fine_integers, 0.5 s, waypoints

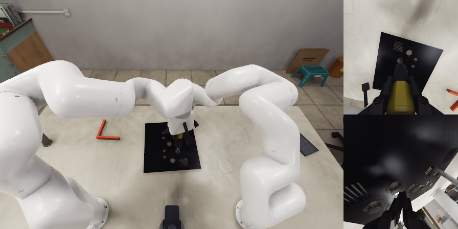R 463 -15 45, -47 39 -79, -87 -7 48, 6. L 338 -32 194, 0 0 -100, -34 94 1, 33. Camera -82 0 806, 66 0 -75, 0 -100 0
46257,-1495,4479,20195,-20984,-9881,598,33765,-3229,19390,5486,-30895,-86,3289

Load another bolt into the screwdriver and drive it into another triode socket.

45848,-1542,3953,20121,-20917,-9922,596,33740,-3124,19897,5472,-30884,-76,13
